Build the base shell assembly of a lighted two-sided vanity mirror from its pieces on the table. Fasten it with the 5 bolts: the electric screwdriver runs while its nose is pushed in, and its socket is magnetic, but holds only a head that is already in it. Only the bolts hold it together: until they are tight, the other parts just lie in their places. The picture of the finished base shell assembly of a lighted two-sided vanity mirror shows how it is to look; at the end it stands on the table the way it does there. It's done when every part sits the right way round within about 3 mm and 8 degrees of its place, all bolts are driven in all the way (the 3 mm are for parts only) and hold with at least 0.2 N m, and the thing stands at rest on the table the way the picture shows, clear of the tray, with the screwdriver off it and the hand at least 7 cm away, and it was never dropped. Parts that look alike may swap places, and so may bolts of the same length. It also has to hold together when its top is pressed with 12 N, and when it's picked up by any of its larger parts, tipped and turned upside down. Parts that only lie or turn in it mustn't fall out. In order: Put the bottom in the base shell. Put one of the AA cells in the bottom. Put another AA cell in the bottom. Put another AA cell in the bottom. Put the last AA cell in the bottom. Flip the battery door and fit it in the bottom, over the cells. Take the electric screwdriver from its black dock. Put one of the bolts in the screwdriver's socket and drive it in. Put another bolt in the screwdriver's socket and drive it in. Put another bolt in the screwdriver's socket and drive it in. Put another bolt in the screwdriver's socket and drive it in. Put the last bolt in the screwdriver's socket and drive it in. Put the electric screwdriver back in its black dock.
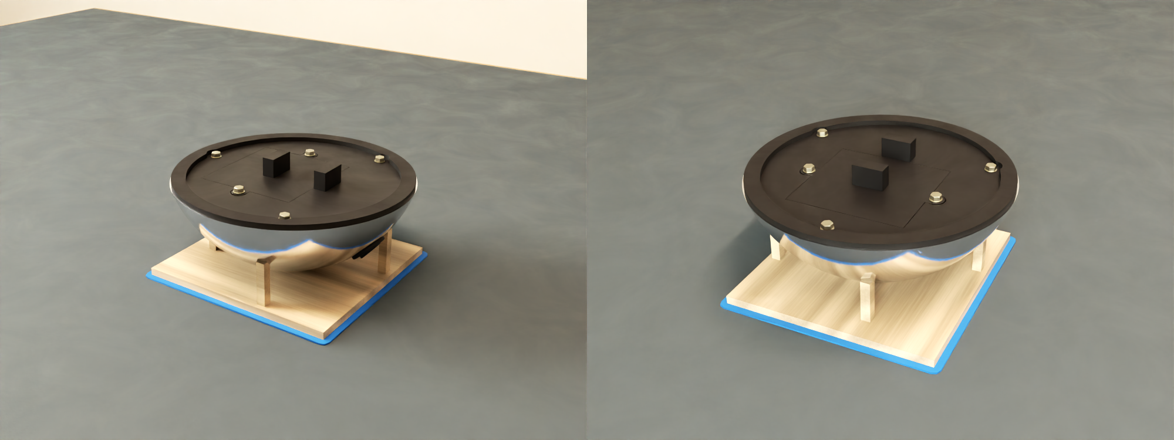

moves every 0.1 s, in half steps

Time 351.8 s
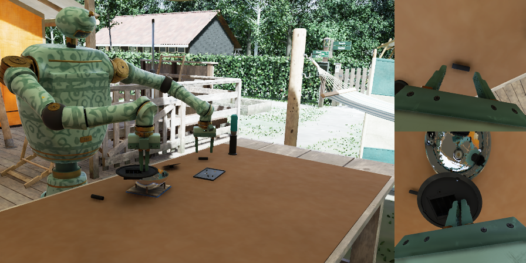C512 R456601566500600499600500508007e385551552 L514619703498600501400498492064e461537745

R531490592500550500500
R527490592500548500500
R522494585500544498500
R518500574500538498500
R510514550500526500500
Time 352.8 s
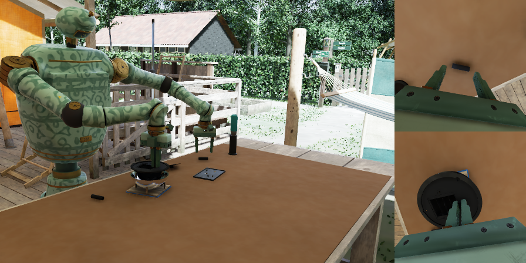C512 R463606591499600499594500465007e395552568 L514619703498600501400498492064e461537745

hold
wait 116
R498500500
R498506500
R498512500
R498518500
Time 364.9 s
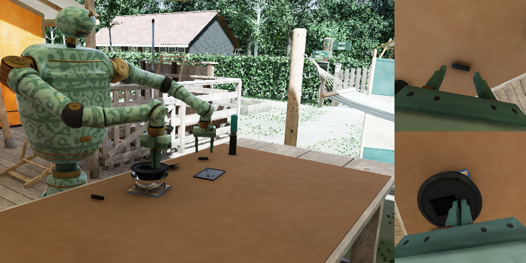C512 R463607590499600499594500465007e395553568 L514619703498600501400498492064e461537745

R498522500
R500522502
R500516502
R500510502
R498506502
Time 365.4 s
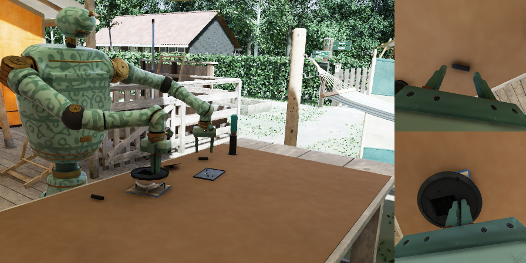C512 R463612591499600499594500465007e395555570 L514619703498600501400498492064e461537745

R498506502
R498504500
R500504500
hold
hold
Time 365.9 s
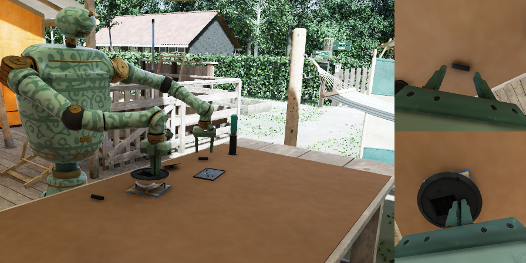C512 R463614591499600499594500465007e395555570 L514619703498600501400498492064e461537745

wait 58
R498500500500500500515
R498502500498500500510
hold
hold
hold
hold
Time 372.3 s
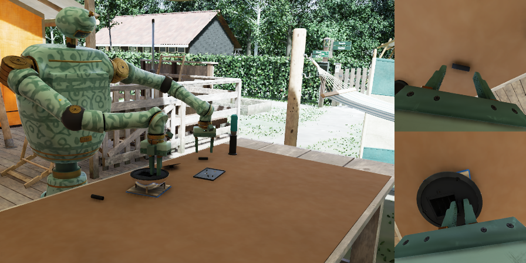C512 R463614591499600499594500465017e394555570 L514619703498600501400498492064e461537745

hold
R500492500
R500482500
R498468498
R495454493500502500500
R485452481
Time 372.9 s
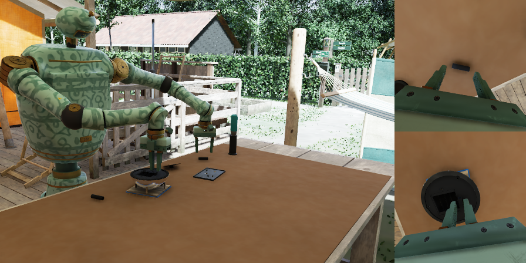C512 R462608590500600498594500465017e395553568 L514619703498600501400498492064e461537745

R470462463502504500500
R457478444502504500500
R445490426500506502500
R438498419500506502500
R435500418500506502500
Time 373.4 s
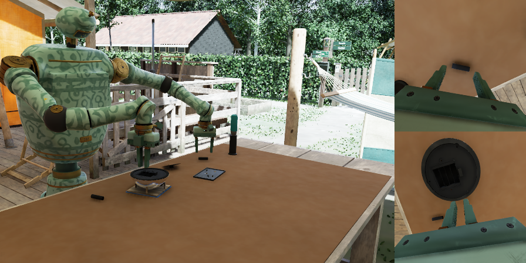C512 R451602575500600499592500461017e384554552 L514619703498600500400498492064e461537745

R435502418500508502500
R435502418500508502500
R436502418502506500500
R436502418502506500500
R436504418500508502500e429502462
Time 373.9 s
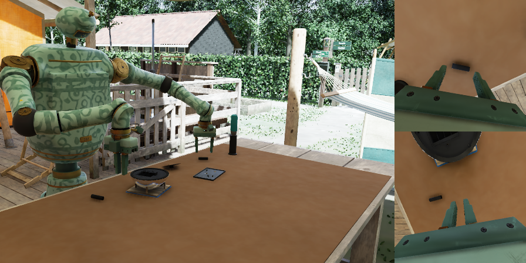C512 R435603554500600499589500455017e366554537 L514619703498600501400498492064e461537745

R436504418500508502500
R436504422500506502500
R436504420500506500512
R438504421500506500500
R440506419500508502529
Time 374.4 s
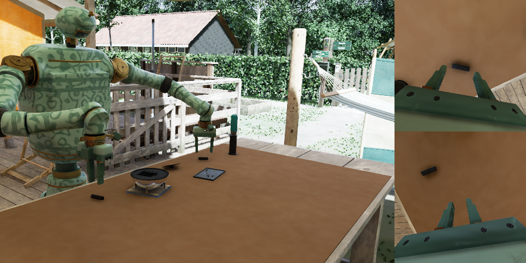C512 R418604534500600499587500450029e347553529 L514619703498600501400498492064e461537745

R440506419500508502500
R438504419500506500509
R438504421498506500500e444496493
R440508419498508500500
R441510417500508500500
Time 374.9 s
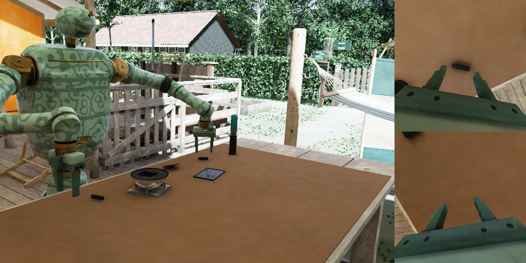C512 R402606513499600499583500444064e332551527 L514619703498600501400498492064e461537745

R439510417500506500500
R436508418500506500500
R438506421498506500500
R436508420498508500500
R436510420500508500500
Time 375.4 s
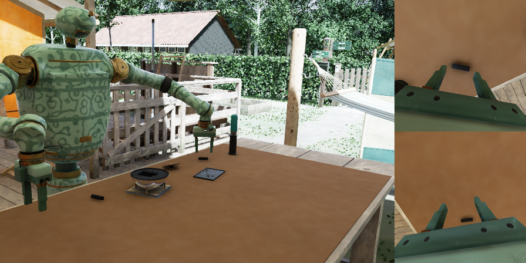C512 R386608491499600499580500439064e323548526 L514619703498600501400498492064e461537745

R435512418500506502500
R438510419498506502500
R443512426498506500500
R452516437498506500500
R465526456498504500500
